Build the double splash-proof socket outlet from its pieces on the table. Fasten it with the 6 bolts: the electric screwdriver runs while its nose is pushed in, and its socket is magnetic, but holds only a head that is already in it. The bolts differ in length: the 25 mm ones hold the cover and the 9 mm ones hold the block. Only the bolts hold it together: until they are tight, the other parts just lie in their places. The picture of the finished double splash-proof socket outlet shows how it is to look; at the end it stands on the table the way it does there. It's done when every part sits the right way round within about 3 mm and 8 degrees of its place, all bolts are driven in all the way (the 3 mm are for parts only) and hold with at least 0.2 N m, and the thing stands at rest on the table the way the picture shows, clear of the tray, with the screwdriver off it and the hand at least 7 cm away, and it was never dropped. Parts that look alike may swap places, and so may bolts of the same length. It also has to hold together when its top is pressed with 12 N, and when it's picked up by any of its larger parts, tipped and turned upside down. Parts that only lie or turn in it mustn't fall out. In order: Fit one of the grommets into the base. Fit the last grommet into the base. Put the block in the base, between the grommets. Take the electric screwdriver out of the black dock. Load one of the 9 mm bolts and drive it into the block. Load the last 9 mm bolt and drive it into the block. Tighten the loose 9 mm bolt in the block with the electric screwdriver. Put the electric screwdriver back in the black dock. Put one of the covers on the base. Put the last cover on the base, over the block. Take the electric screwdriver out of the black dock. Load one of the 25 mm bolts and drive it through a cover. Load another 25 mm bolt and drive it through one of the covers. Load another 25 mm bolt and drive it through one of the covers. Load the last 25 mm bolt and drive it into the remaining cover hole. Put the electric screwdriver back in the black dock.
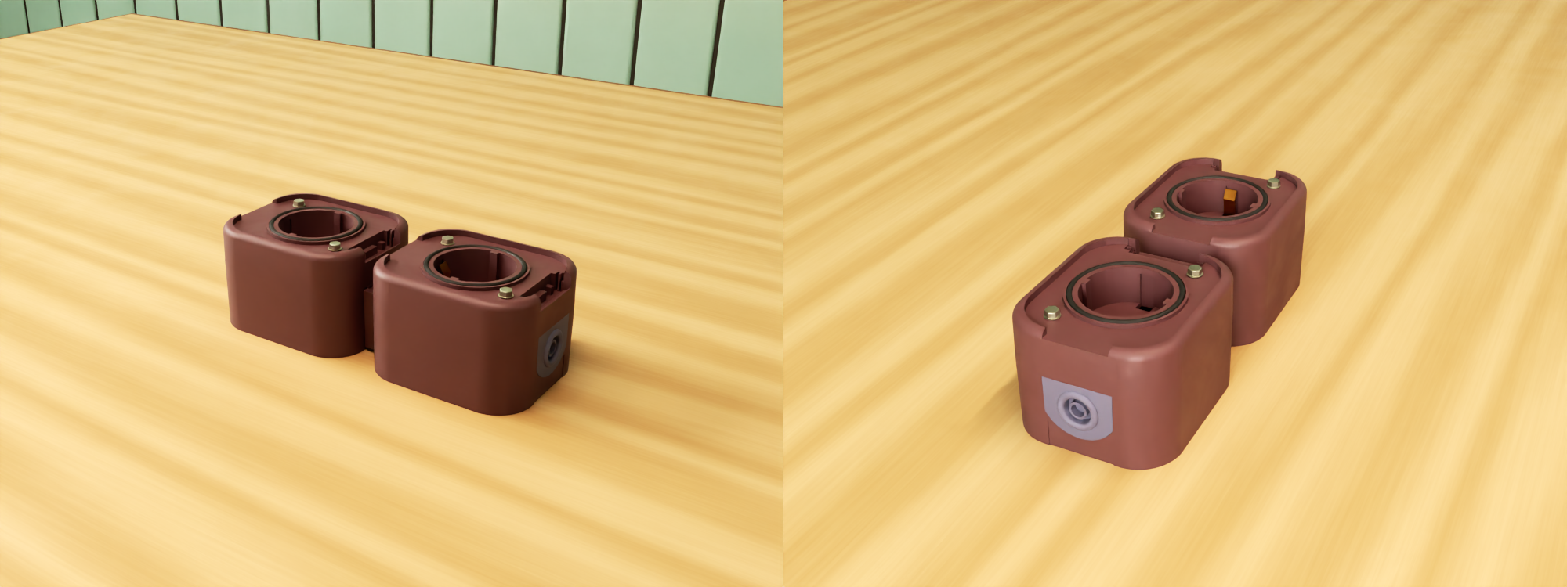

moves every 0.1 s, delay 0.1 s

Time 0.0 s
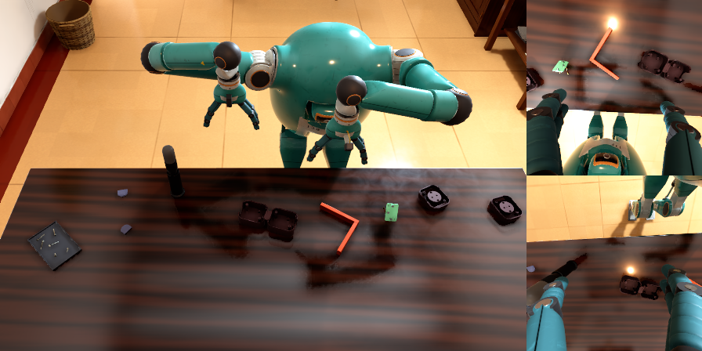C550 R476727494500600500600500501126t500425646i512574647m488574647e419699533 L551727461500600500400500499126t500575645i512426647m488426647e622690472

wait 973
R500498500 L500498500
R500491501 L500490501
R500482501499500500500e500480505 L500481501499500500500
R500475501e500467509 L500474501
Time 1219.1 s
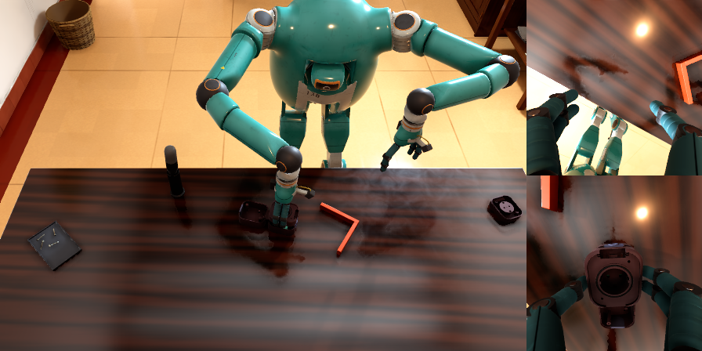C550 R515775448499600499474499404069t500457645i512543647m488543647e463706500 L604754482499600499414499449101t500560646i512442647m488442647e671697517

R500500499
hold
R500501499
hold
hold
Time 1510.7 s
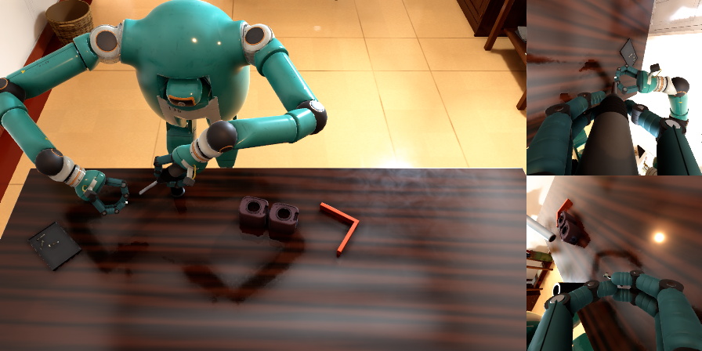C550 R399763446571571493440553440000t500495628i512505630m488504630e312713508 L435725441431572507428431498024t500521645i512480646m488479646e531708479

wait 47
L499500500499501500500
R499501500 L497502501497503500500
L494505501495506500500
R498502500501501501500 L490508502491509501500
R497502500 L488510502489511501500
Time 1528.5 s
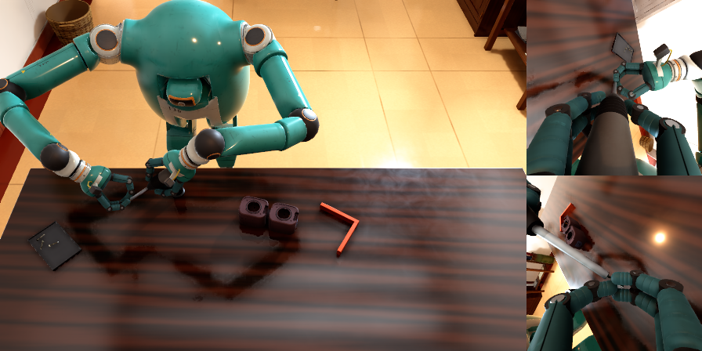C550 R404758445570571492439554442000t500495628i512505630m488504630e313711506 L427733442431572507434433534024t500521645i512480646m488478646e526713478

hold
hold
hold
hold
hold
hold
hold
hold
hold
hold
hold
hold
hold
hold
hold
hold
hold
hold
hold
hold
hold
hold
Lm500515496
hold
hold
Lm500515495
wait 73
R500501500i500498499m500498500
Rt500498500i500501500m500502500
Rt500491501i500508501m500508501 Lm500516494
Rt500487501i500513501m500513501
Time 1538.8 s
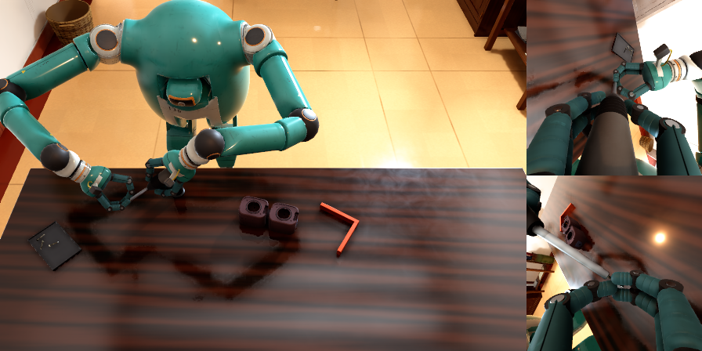C550 R404758445570571492439554442000t500494629i512505630m488505630e313711506 L427733442431572506434433535024t500521645i512480646m488478647e526713478

Rt500488501m500512501 Li500513495
Ri500508500
hold
hold
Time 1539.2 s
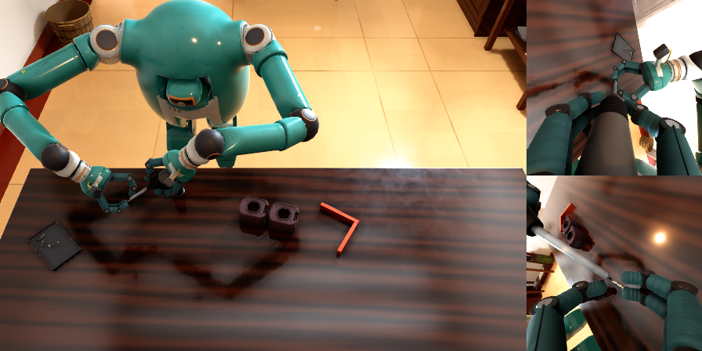C550 R404758445570571492439554442018t500482630i512517631m488517631e313711506 L427733442431572507434433535024t500521645i512480646m488478646e526713478

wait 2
R500499500
R497496501
R493493501
R491491502
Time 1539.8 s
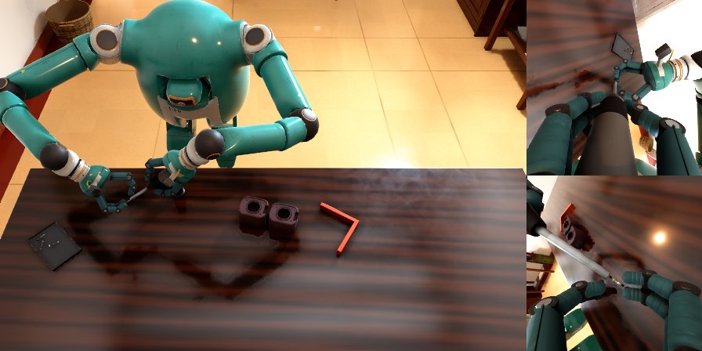C550 R403757445570571492439554442020t500481630i512518631m488518631e313711506 L427733442431572507434433535024t500521645i512480646m488478646e526713478

R492492502 L501499500500500499500
R494495501 L507499501501499498500
L514498501502498496500
L527497500503496492500
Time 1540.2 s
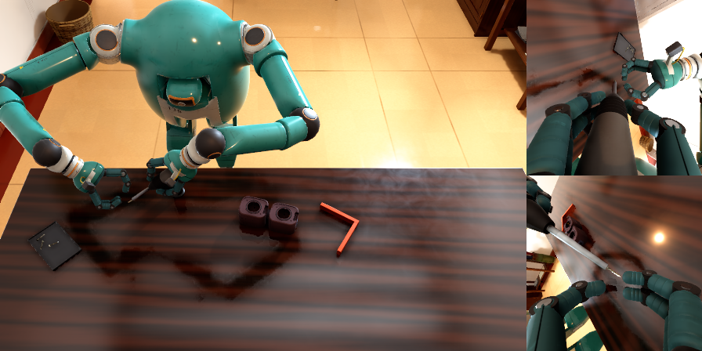C550 R400754446570571492439554442020t500481630i512518631m488518631e311709508 L429733442432573507432434533024t500521645i512480646m488478646e527713478

L539496500503494489500t500484494
L546497500504494488500
L549499501504494488500
L550499500504494488500
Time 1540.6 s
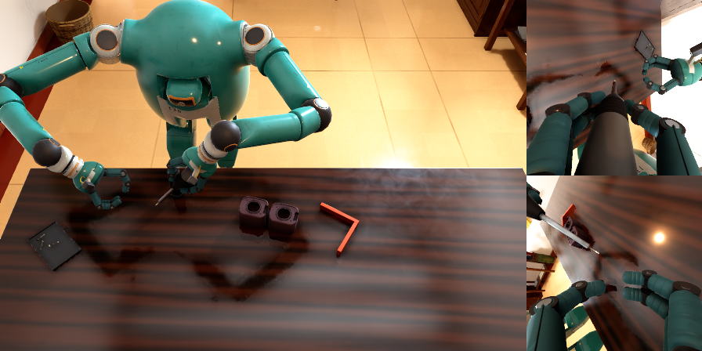C550 R400754446570571492439554442020t500481630i512518631m488518631e311709508 L446732442444583505420444524024t500521645i512480646m488479646e534707481

L550498500503493488500
L550498501503493488500e522483515
L550498501503494488500
L550498501502493489500
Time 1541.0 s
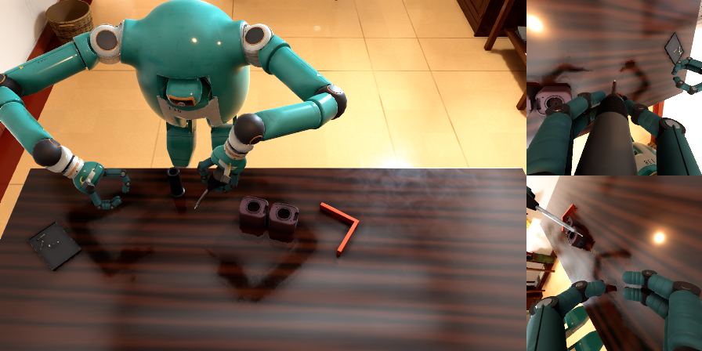C550 R400754446570571492439554442020t500481630i512518631m488518631e311709508 L469732442459591504410459513024t500521645i512480646m488479646e545701487

L550499501502493488500
L551500500502493487500
L550501499501492487500
L549503500501491487500
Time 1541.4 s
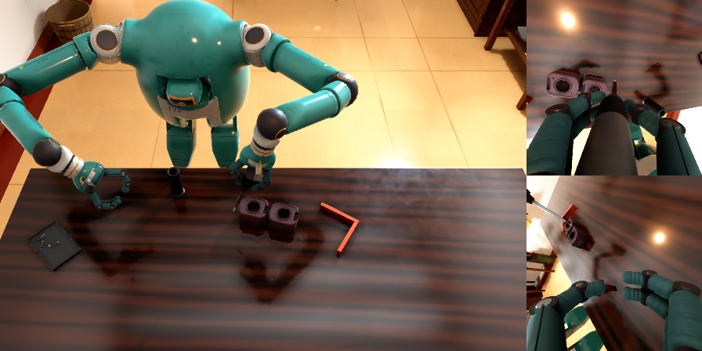C550 R400754446570571492439554442020t500481630i512518631m488518631e311709508 L491732442475597503403475501024t500521645i512480646m488479646e552696494

L548504502501491486500
L546507503500490485500
L543510502500491486500
L531511501500494490500
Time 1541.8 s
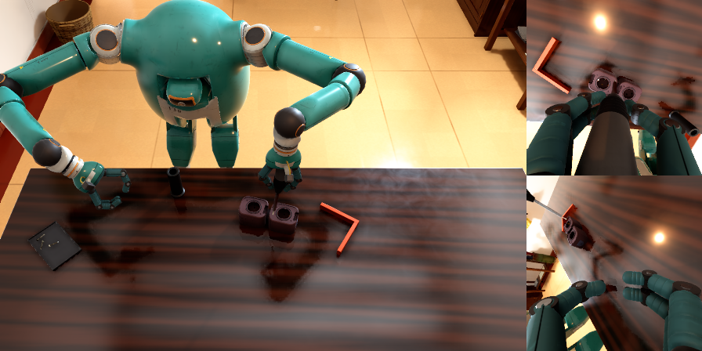C550 R400754446570571492439554442020t500481630i512518631m488518631e311709508 L513735442495600501401496487024t500521645i512481646m488479646e558692500

L518510500
L508506500
hold
hold
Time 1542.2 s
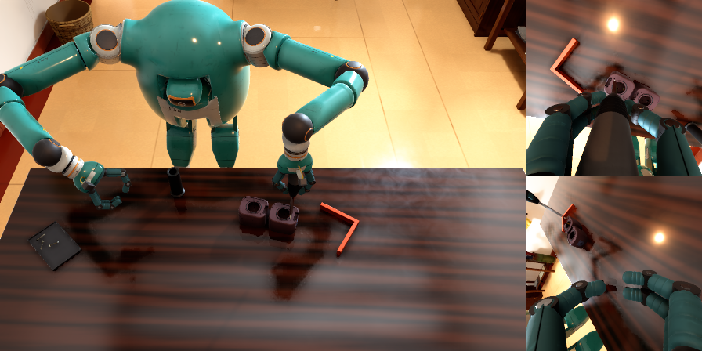C550 R400754446570571492439554442020t500481630i512518631m488518631e311709508 L520739442501600501401502483024t500521645i512481646m488479646e560693503

hold
hold
hold
hold
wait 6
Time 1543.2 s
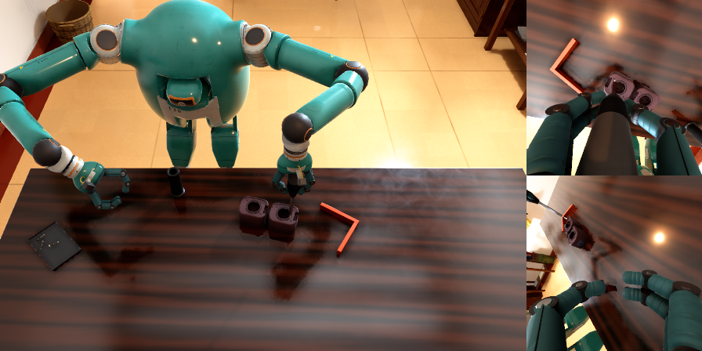C550 R400754446570571492439554442020t500481630i512518631m488518631e311709508 L520739442501600501401502484024t500521645i512481646m488479646e560693503

hold
hold
Lt500483493
hold
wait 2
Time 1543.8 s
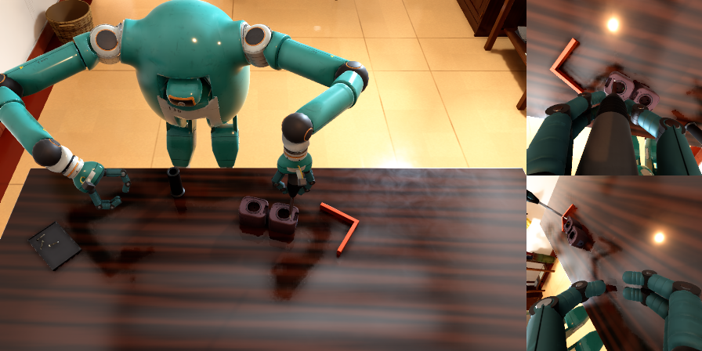C550 R400754446570571492439554442020t500481630i512518631m488518631e311709508 L520739442501600501401502484024t500521645i512481646m488479646e560693503

hold
hold
hold
hold
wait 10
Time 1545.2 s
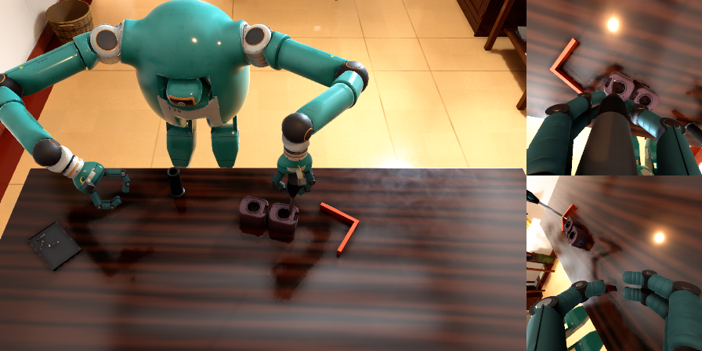C550 R400754446570571492439554442020t500481630i512518631m488518631e311709508 L520739442501600501401502484024t500521645i512481646m488479646e560693503

hold
hold
hold
hold
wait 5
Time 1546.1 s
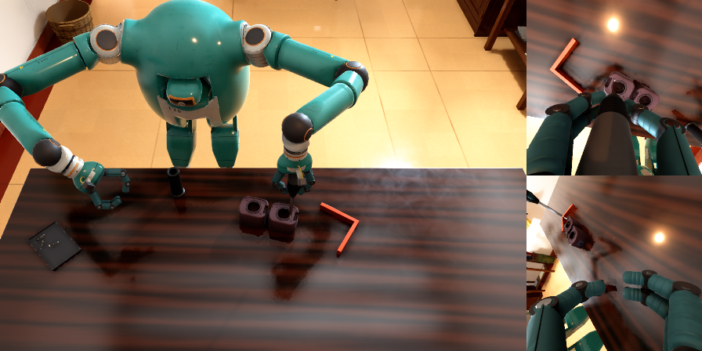C550 R400754446570571492439554442020t500481630i512518631m488518631e311709508 L520739442501600501401502484024t500521645i512481646m488479646e560693503

hold
hold
hold
hold
hold
Li500512496
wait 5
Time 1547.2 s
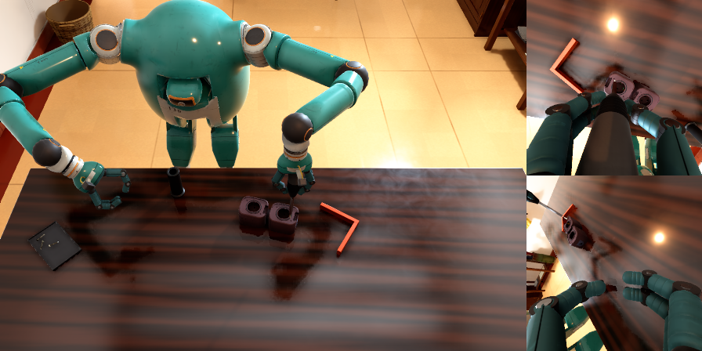C550 R400754446570571492439554442020t500481630i512518631m488518631e311709508 L520739442501600501401502484024t500521645i512481646m488479646e560693503

hold
hold
hold
hold
hold
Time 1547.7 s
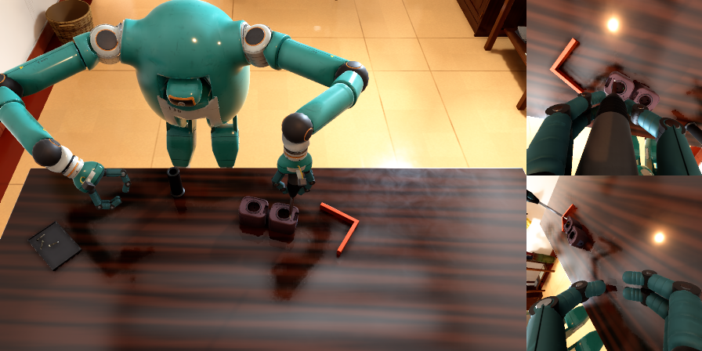C550 R400754446570571492439554442020t500481630i512518631m488518631e311709508 L520739442501600501401502484024t500521645i512481646m488479646e560693503

hold
hold
hold
hold
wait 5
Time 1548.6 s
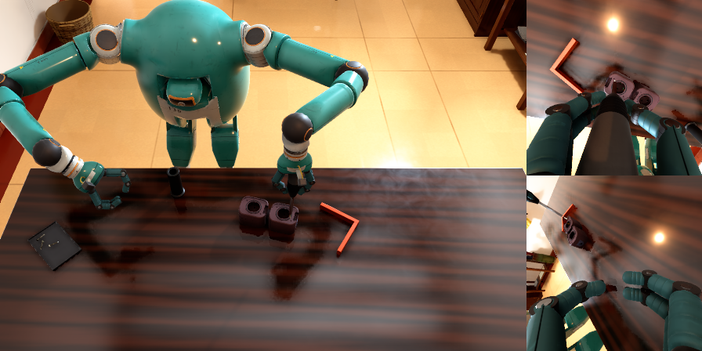C550 R400754446570571492439554442020t500481630i512518631m488518631e311709508 L520739442501600501401502484024t500521645i512481646m488479646e560693503

hold
hold
hold
hold
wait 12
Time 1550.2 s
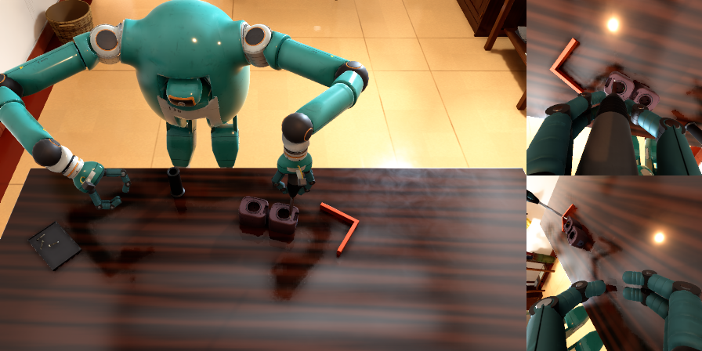C550 R400754446570571492439554442020t500481630i512518631m488518631e311709508 L520739442501600501401502484024t500521645i512481646m488479646e560693503

hold
hold
hold
hold
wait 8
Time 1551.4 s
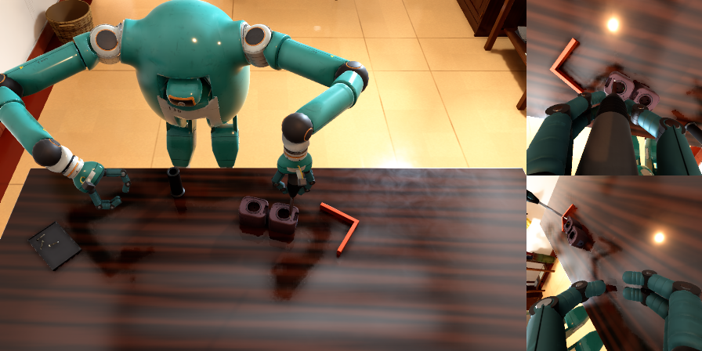C550 R400754446570571492439554442020t500481630i512518631m488518631e311709508 L520739442501600501401502484024t500521645i512481646m488479646e560693503

hold
hold
hold
hold
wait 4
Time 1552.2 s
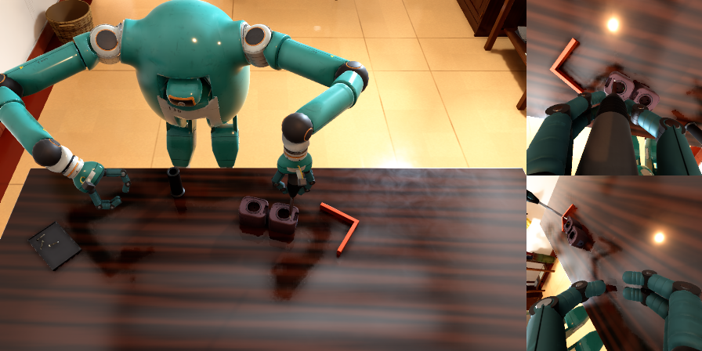C550 R400754446570571492439554442020t500481630i512518631m488518631e311709508 L520739442501600501401502484024t500521645i512481646m488479646e560693503

hold
hold
hold
hold
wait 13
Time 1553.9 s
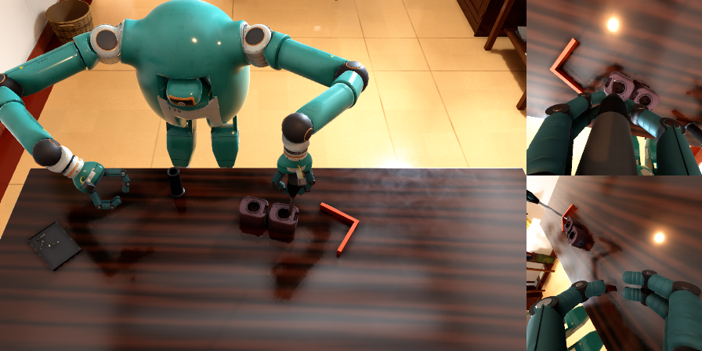C550 R400754446570571492439554442020t500481630i512518631m488518631e311709508 L520739442501600501401502484024t500521645i512481646m488479646e560693503

hold
hold
hold
hold
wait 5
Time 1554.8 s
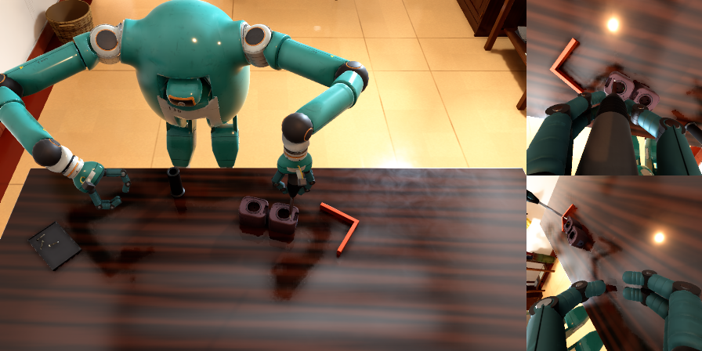C550 R400754446570571492439554442020t500481630i512518631m488518631e311709508 L520739442501600501401502484024t500521645i512481646m488479646e560693503

hold
hold
hold
hold
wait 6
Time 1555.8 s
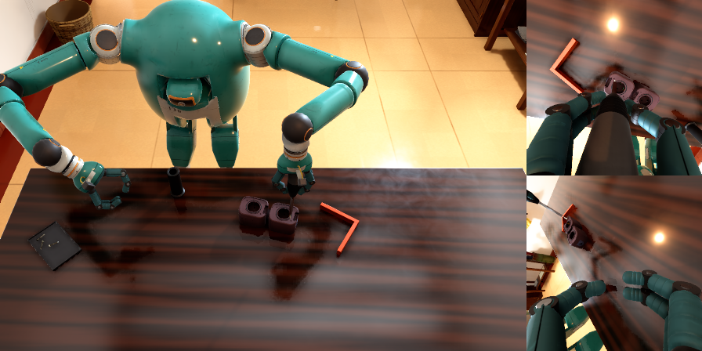C550 R400754446570571492439554442020t500481630i512518631m488518631e311709508 L520739442501600501401502484024t500521645i512481646m488479646e560693503

hold
hold
hold
hold
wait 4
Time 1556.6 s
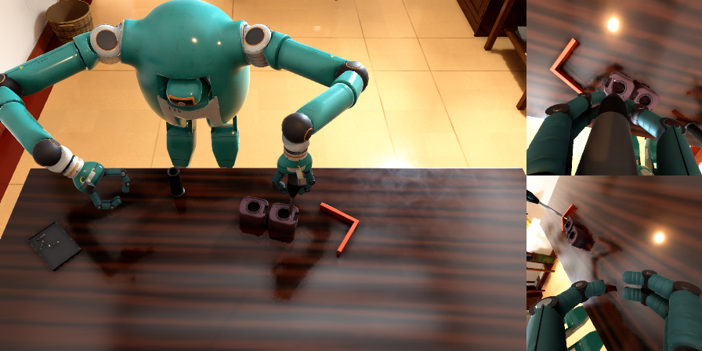C550 R400754446570571492439554442020t500481630i512518631m488518631e311709508 L520739442501600501401502484024t500521645i512481646m488479646e560693503

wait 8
Li500511496
hold
hold
hold
hold
hold
hold
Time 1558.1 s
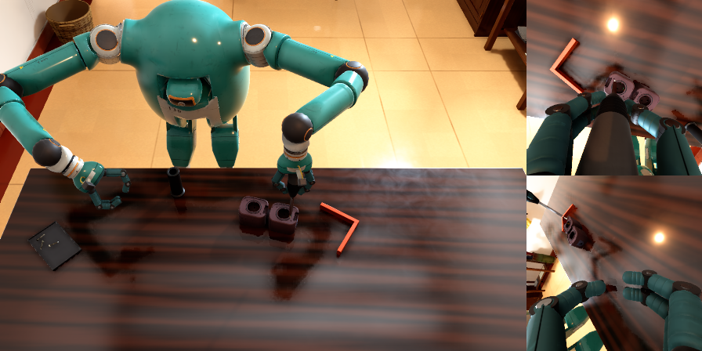C550 R400754446570571492439554442020t500481630i512518631m488518631e311709508 L520739442501600501401502484024t500521645i512481646m488479646e560693503

hold
hold
hold
hold
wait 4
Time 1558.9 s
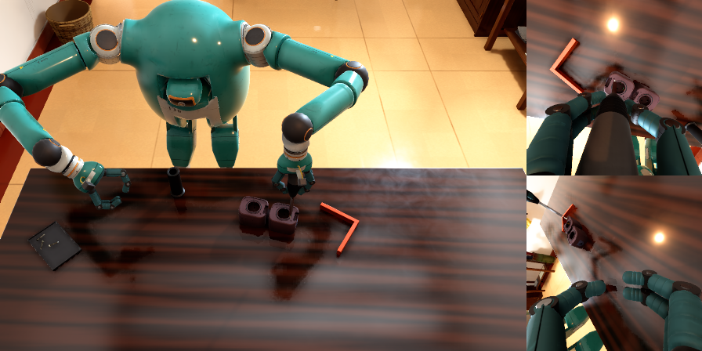C550 R400754446570571492439554442020t500481630i512518631m488518631e311709508 L520739442501600501401502484024t500521645i512481646m488479646e560693503

hold
hold
hold
hold
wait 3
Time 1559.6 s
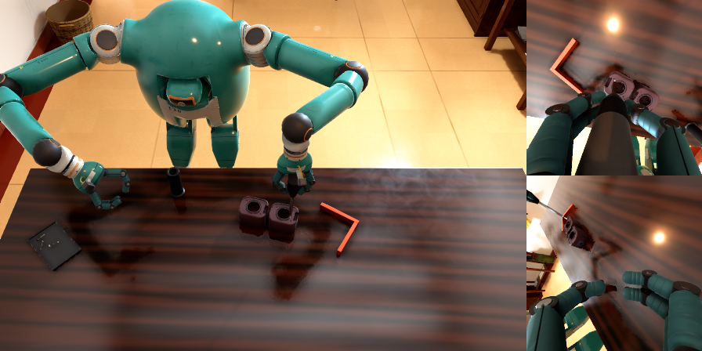C550 R400754446570571492439554442020t500481630i512518631m488518631e311709508 L520739442501600501401502484024t500521645i512481646m488479646e560693503

hold
hold
hold
hold
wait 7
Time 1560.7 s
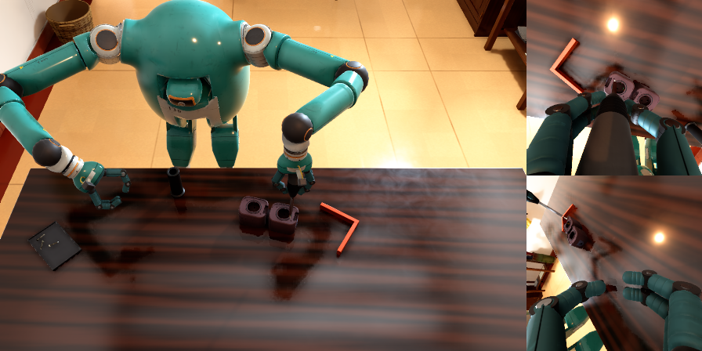C550 R400754446570571492439554442020t500481630i512518631m488518631e311709508 L520739442501600501401502484024t500521645i512481646m488479646e560693503

hold
hold
hold
hold
Lm500516494
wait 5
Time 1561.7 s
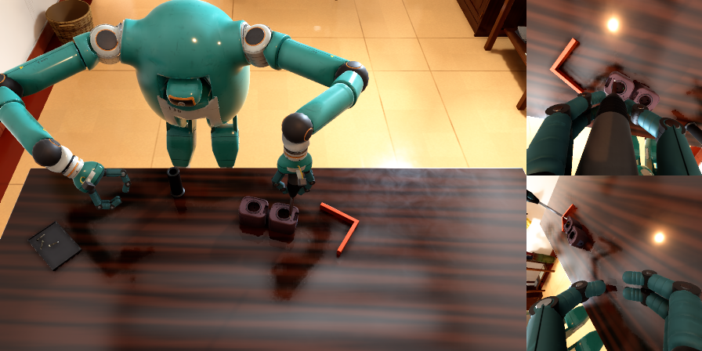C550 R400754446570571492439554442020t500481630i512518631m488518631e311709508 L520739442501600501401502484024t500521645i512481646m488479646e560693503

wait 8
Li500511497
hold
hold
hold
